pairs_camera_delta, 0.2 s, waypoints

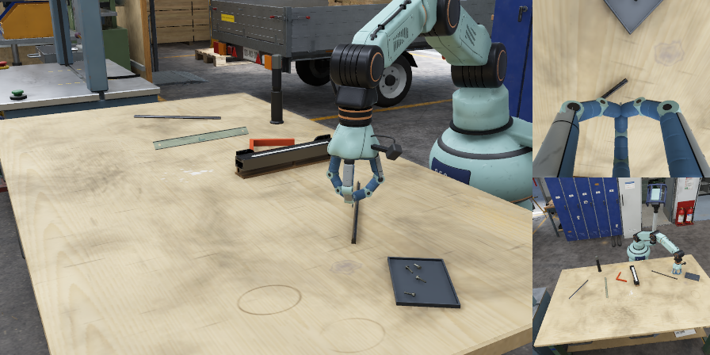R 160 43 1075, 1 94 33, -98 7 -17, 0, tips 0 -8 132, 7 3 132, -6 3 132. Base. Camera 489, -1 -94 -34

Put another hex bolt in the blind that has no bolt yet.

position x=-14 y=-10 z=+21 rotation rx=+0.0 ry=-4.7 rz=-1.7 grip=+1 thumb thumb_x=+0 thumb_y=+2 thumb_z=-2 index index_x=-4 index_y=-3 index_z=-3 middle middle_x=+0 middle_y=+0 middle_z=+1 | base forward=+0 left=+0 turn_left=+0.0
